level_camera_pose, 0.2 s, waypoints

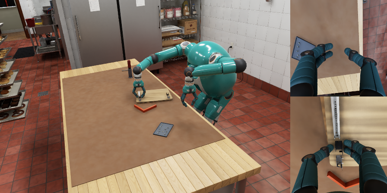R -113 877 1772, 0 100 0, 100 0 7, 25, tips 0 -22 146, 12 21 147, -12 20 147. L 248 776 1391, 0 100 0, 100 0 7, 29, tips 0 24 145, 12 -22 146, -12 -23 146. Base. Camera 1669, -3 45 89, 100 7 0
R472719693500600500600500507025t500500500i500500500m500500500 L562694598500600500600500507029t500500500i500500500m500500500 B500500500

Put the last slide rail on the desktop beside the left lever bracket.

R472720693500600500600500507029t500498500i500502500m500502500 Li500499500
